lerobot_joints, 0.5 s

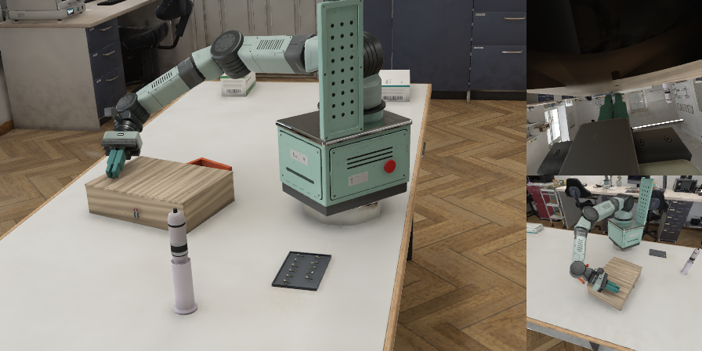R joints -16 90 51 52 6 67 68, 364 466 104, -67 57 -47, -65 -76 0, 6. Camera -1368 1002 772, 81 -46 -37, -51 -86 -5
{"j1.pos": -16.1, "j2.pos": 90.2, "j3.pos": 51.3, "j4.pos": 51.8, "j5.pos": 6.0, "j6.pos": 67.0, "j7.pos": 67.7, "grip.pos": 6}

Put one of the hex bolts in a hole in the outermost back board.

{"j1.pos": -16.1, "j2.pos": 90.0, "j3.pos": 51.2, "j4.pos": 52.0, "j5.pos": 5.9, "j6.pos": 66.8, "j7.pos": 67.8, "grip.pos": 27}
